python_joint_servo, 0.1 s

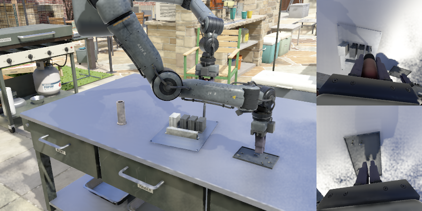R joints 26 2 -10 58 -25 -80 65, 564 -188 37, 4 -3 -100, 54 84 0, 10. L joints 83 28 -110 106 -64 -8 51, 395 96 174, -5 -10 -99, 91 -42 0, 34. Torso joints 531. Base. Camera 212 -1180 601, -2 93 -36, 100 1 -3
right.servo_j([0.448, 0.038, -0.166, 1.015, -0.440, -1.401, 1.141])
right.gripper.move(0.010)
left.servo_j([1.442, 0.495, -1.921, 1.846, -1.116, -0.147, 0.882])
left.gripper.move(0.034)
torso.move(0.531)
base.move(0.000, 0.000, 0.000)

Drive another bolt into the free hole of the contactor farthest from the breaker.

right.servo_j([0.449, 0.038, -0.167, 1.014, -0.439, -1.400, 1.141])
left.servo_j([1.443, 0.527, -1.914, 1.847, -1.101, -0.119, 0.848])
left.gripper.move(0.010)
